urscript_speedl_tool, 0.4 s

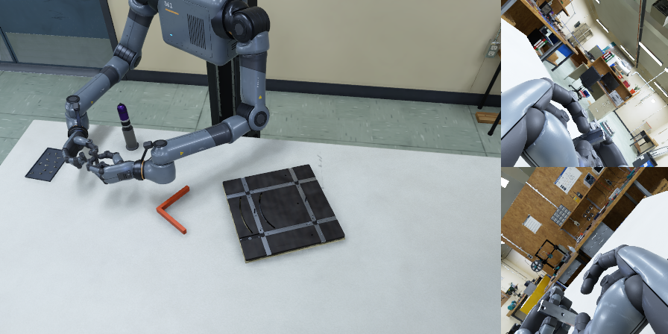R -518 958 944, 81 0 -59, -59 1 -81, 12, tips 17 27 107, 26 66 109, 6 44 74, -13 40 67. L -487 940 928, -78 0 62, 62 0 78, 1, tips 17 -33 108, 25 -57 109, 6 -44 69, -13 -41 61. Base. Camera 1087, 0 73 69, 100 0 0

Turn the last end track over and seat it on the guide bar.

speedl(in_tool([0.016, 0.007, -0.061, 0.10, -0.27, -0.02]), a=5) # right
rq_move(223) # right
set_thumb([0.000, 0.000, 0.000]) # right
set_index([0.000, 0.000, 0.000]) # right
set_middle([0.000, 0.000, 0.000]) # right
set_ring([0.000, 0.000, 0.000]) # right
speedl(in_tool([-0.013, 0.010, -0.073, 0.07, -0.08, -0.01]), a=5) # left
rq_move(254) # left
set_thumb([0.000, 0.000, 0.000]) # left
set_index([0.000, 0.000, 0.000]) # left
set_middle([0.000, 0.000, 0.000]) # left
set_ring([0.000, 0.000, 0.000]) # left
set_base([0.000, 0.000, 0.000])
